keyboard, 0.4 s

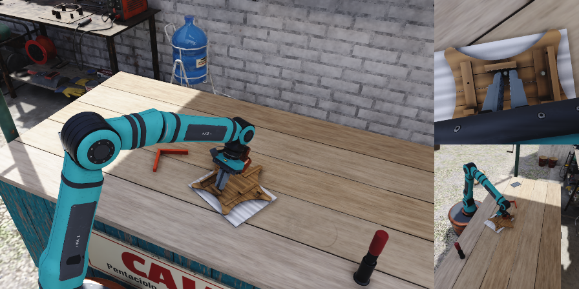R 30 929 964, -30 90 -30, -71 0 71, 11. Base. Camera 1732, 1 61 79, 100 -2 0

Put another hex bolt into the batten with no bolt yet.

> a38 r21 w19 k1 q4 j1 z9
